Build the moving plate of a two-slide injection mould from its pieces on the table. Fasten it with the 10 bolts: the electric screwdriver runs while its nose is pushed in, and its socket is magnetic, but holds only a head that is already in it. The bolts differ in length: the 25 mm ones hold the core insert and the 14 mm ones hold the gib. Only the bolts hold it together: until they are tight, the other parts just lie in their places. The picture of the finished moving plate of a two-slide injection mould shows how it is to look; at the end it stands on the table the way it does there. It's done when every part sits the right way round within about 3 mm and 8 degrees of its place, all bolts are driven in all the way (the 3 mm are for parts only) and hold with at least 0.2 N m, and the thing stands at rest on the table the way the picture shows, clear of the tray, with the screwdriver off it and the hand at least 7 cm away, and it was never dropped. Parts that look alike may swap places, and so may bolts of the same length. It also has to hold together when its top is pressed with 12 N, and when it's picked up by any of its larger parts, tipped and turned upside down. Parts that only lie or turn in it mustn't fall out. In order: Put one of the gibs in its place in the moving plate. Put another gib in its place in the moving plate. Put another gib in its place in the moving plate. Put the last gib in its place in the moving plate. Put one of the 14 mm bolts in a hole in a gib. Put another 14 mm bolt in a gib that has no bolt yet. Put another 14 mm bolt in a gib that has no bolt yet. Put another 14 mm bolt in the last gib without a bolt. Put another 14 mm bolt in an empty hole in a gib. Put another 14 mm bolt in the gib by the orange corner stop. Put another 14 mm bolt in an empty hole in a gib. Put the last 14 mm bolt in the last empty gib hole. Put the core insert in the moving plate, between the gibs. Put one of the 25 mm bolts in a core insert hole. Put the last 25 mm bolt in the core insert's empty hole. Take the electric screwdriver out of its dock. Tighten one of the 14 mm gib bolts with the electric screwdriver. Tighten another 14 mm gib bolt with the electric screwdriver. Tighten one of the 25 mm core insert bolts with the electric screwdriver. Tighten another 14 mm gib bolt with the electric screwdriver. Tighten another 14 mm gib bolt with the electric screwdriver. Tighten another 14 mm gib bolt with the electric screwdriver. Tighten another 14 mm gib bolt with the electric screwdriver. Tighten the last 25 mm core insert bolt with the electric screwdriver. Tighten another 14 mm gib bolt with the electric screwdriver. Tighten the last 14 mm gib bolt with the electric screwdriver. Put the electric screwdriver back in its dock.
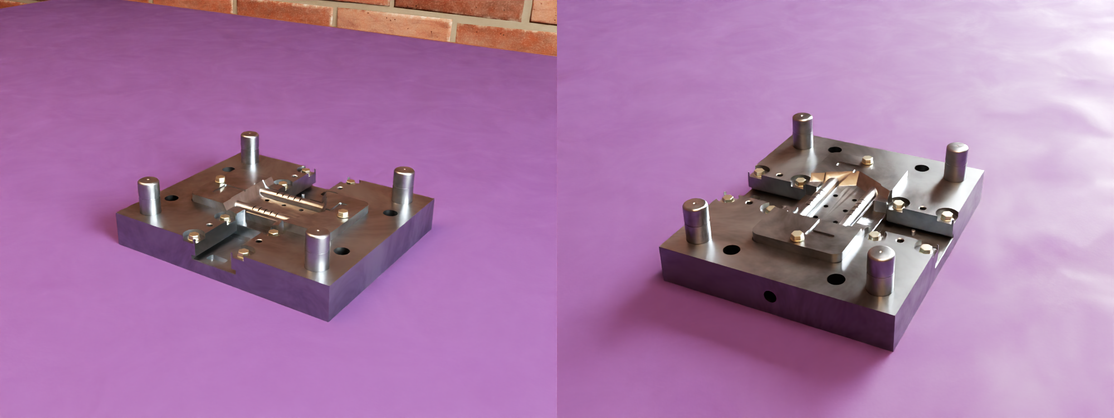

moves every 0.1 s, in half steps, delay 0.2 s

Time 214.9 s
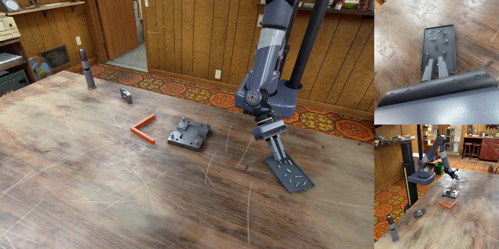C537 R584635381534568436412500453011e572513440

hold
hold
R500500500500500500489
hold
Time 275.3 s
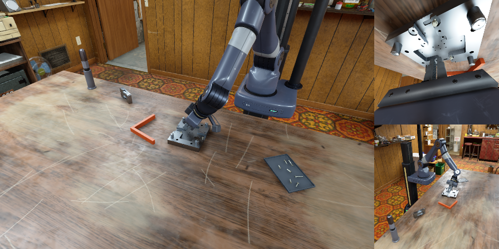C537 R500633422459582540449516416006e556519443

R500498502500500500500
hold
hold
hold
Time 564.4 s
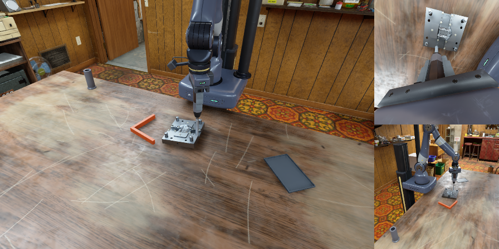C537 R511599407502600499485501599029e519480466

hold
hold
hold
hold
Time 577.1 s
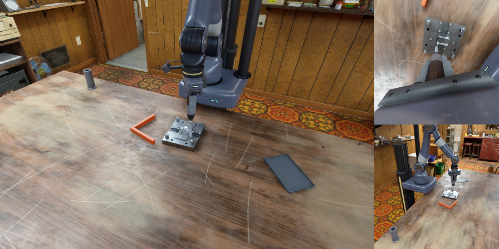C537 R505603409500600499485501599029e517481464

hold
hold
hold
hold
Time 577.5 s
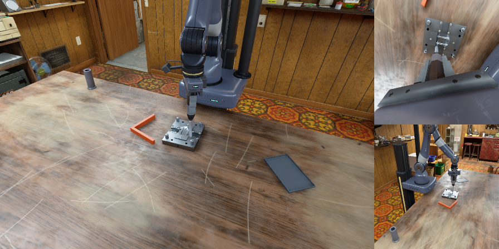C537 R505603409500600499485501599029e517481464

R498506502
hold
R500506502
hold
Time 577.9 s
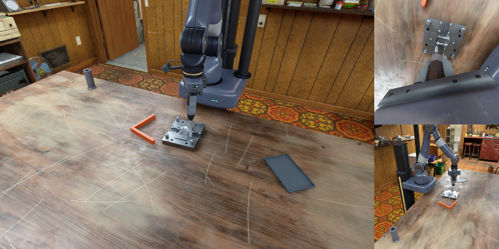C537 R505603409500600499485501599029e517481464

R498506502
hold
hold
R500506504
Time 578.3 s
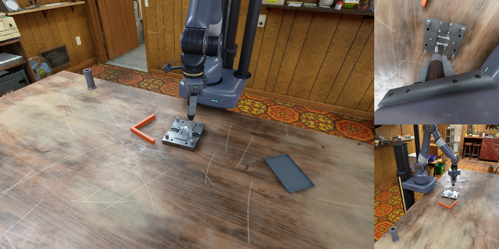C537 R505603409500600499485501599029e517481463

hold
R500508502
hold
hold
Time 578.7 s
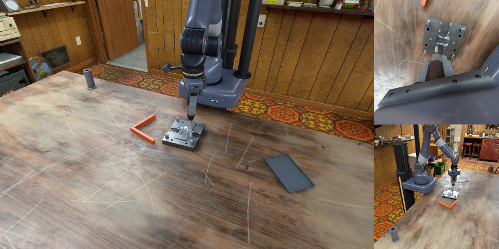C537 R505604409500600499485501599029e517481464

hold
hold
hold
hold
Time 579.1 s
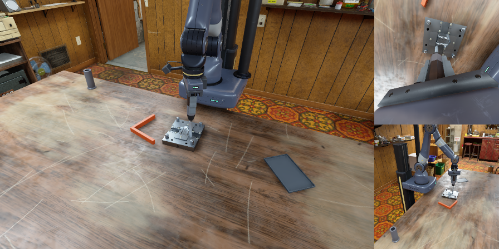C537 R505604409500600499485501599029e517481463

hold
hold
R498506502
hold
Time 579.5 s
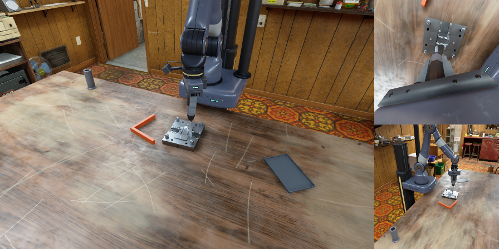C537 R505604409500600499485501599029e517481463

hold
hold
R498506504
hold
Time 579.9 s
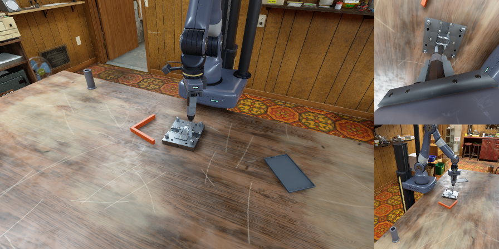C537 R505604409500600499485501599029e517481463

hold
hold
hold
hold
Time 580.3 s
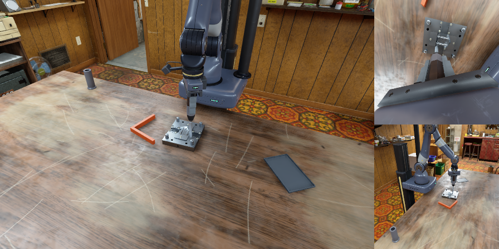C537 R505604409500600499485501599029e517481463

hold
hold
hold
hold
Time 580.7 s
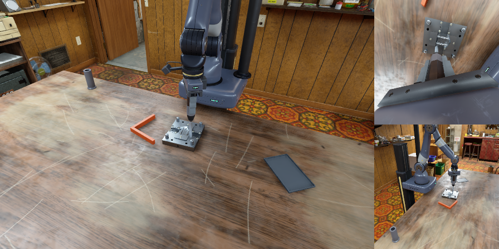C537 R505604409500600499485501599029e517481463

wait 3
R500502504
R500500504
R500494504
R498488502
R494478500
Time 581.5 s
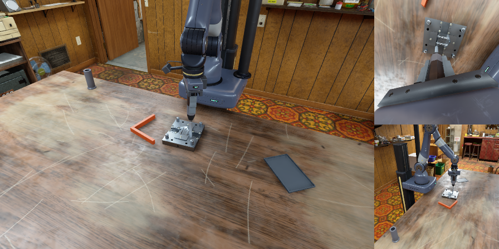C537 R505603409500600499485501599029e517481464

R488468497
R476470491
R465478490
R463488488
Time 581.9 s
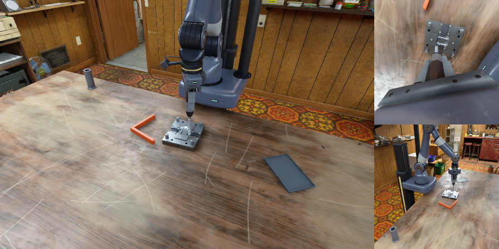C537 R503599408500600500485500599029e518480466

R465500490
R476506493
R490510496
R496510500
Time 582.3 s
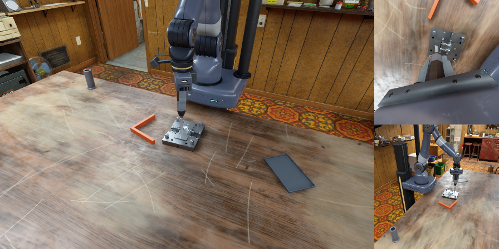C537 R496598405500600500485500599029e515481465

R498510500
R500510502
R500512502
R500512502
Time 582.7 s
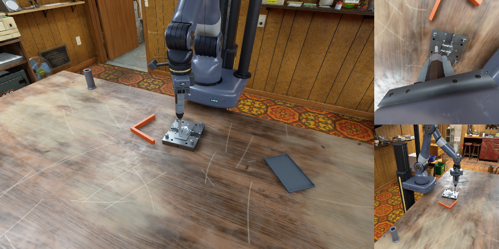C537 R495599405500600499485501599029e514481463

R500510502
R500510502
hold
hold
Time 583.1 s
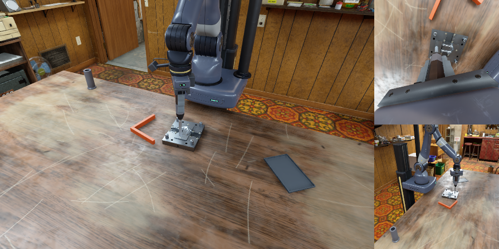C537 R496600405500600499485501599029e514482462

hold
hold
hold
R498508504
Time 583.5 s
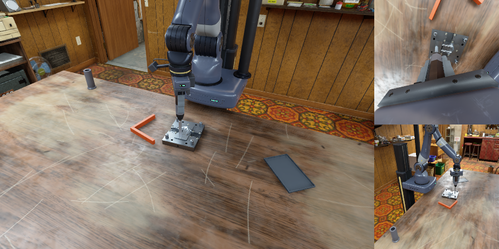C537 R496600405500600499485501599029e514482462

hold
hold
hold
hold
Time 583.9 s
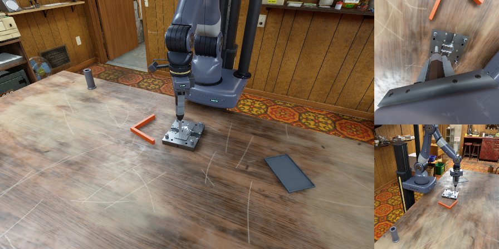C537 R495601405500600499485501599029e514482462

hold
R498508504
hold
hold
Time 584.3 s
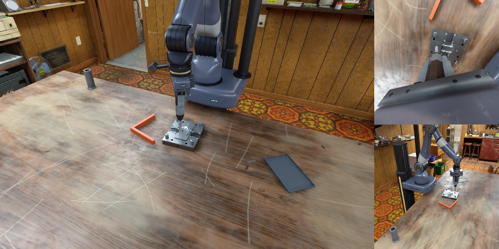C537 R495601405500600499485501599029e514482462

R500506504
hold
hold
hold
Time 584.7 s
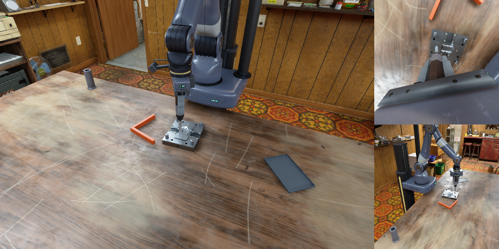C537 R496601405500600499485501599029e514482462

hold
R500508504
hold
hold
